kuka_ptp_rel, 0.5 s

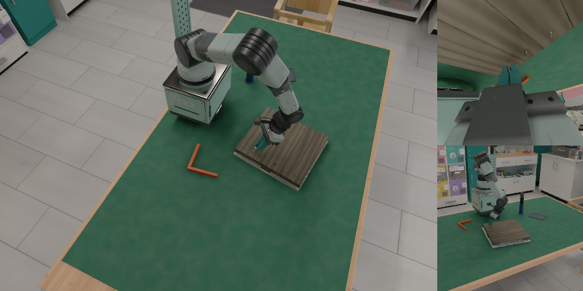R joints 32 55 29 116 -58 52 5, 338 -149 81, -35 -26 -90, 60 -80 0, 6. Camera 463 -848 1108, -23 51 -83, 91 41 0

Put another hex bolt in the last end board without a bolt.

PTP_REL {A1 0.10, A2 0.33, A3 -0.65, A4 0.47, A5 -1.04, A6 -0.83, A7 0.12}
GRIP(0.1)
